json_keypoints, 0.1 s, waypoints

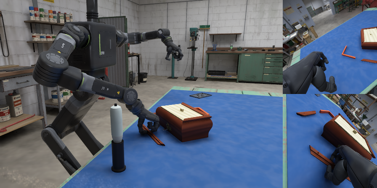R 402 -225 -4, 0 0 -100, 74 67 0, 8, tips 18 31 106, 18 63 107, 7 45 63, -10 43 56, -22 41 51. L 394 331 277, -4 -25 -97, -98 17 0, 29, tips 16 -17 107, 16 -78 108, 6 -43 74, -10 -40 66, -22 -39 59. Base. Camera 678 -1076 401, -33 91 -24, 94 34 -1
{"right": {"points": [401.8, -225.8, 115.5, 391.6, -234.8, -4.5, 412.4, -216.0, -4.4], "thumb": [17.6, 31.2, 106.2], "index": [17.7, 63.5, 107.1], "middle": [6.5, 44.9, 63.1], "ring": [-10.0, 42.9, 56.0], "little": [-22.0, 41.4, 51.2]}, "left": {"points": [399.2, 361.6, 392.7, 370.0, 335.7, 276.7, 418.1, 327.2, 276.7], "thumb": [16.1, -16.7, 106.7], "index": [15.9, -77.9, 107.8], "middle": [6.0, -43.3, 74.0], "ring": [-9.7, -40.2, 66.2], "little": [-21.6, -38.8, 59.3]}, "base": [0.0, 0.0, 0.000]}

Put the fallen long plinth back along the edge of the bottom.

{"right": {"points": [402.0, -224.8, 143.1, 394.9, -231.1, 23.0, 409.7, -217.7, 23.1], "thumb": [18.4, 37.9, 103.7], "index": [18.8, 57.5, 104.7], "middle": [6.5, 45.0, 63.7], "ring": [-10.1, 43.1, 55.6], "little": [-21.6, 41.4, 51.2]}, "left": {"points": [398.7, 360.8, 393.0, 370.1, 335.1, 276.7, 418.3, 326.6, 277.0], "thumb": [16.2, -16.5, 106.7], "index": [15.8, -78.8, 107.9], "middle": [5.8, -43.2, 74.3], "ring": [-9.7, -40.2, 66.3], "little": [-21.5, -38.8, 59.3]}, "base": [-0.1, 0.6, 0.000]}
